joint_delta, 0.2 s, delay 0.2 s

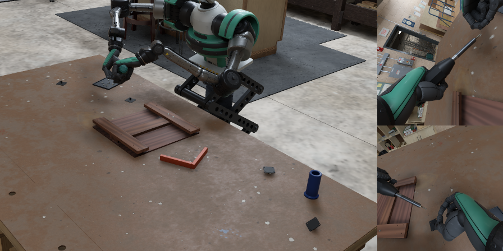R joints 105 50 -96 108 78 -44 102, 573 -28 851, -10 77 -63, 88 -22 -42, 0, tips 18 39 106, 19 52 108, 7 44 64, -10 43 57, -21 41 52. L joints 67 31 -34 95 46 -66 -26, 697 137 905, 50 14 -85, -56 81 -20, 0, tips 37 -65 102, 20 -35 73, 5 -33 72, -9 -28 69, -21 -27 68. Torso joints 140. Base. Camera 1719 1680 1714, -60 -65 -47, -75 65 5

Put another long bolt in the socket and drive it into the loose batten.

R481541505452653539104500t500498500i499505500m500499508r500496506l500497505 L557530469439456537367500t497494496i502492480m500491482r499487479l499489478 B500500500
